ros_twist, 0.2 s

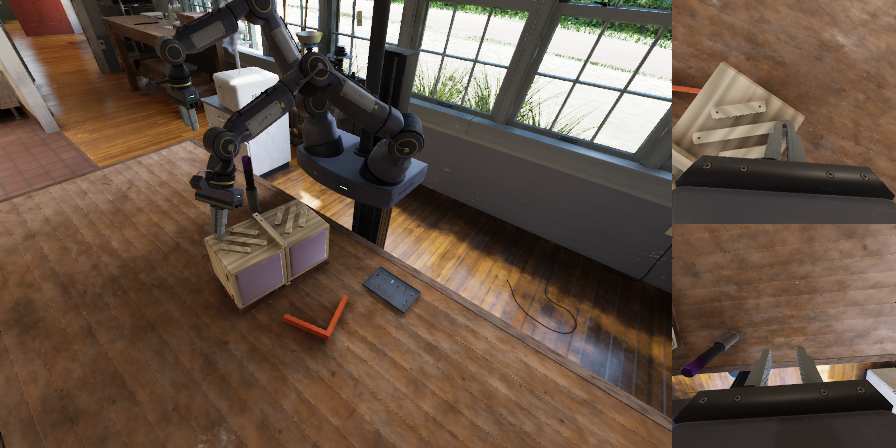R 452 -400 291, 0 0 -100, 0 -100 0, 36. L 639 7 185, 34 12 -93, 34 -94 1, 6. Base. Camera 900 605 725, -59 -47 -65, -65 76 5

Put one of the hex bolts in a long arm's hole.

right_twist: {linear: {x: 0.000, y: 0.000, z: 0.000}, angular: {x: 0.00, y: 0.00, z: 0.00}}
right_gripper: {position: 0.036}
left_twist: {linear: {x: 0.001, y: 0.000, z: -0.008}, angular: {x: 0.00, y: 0.00, z: 0.00}}
left_gripper: {position: 0.000}
cmd_vel: {linear: {x: 0.000, y: 0.000}, angular: {z: 0.00}}
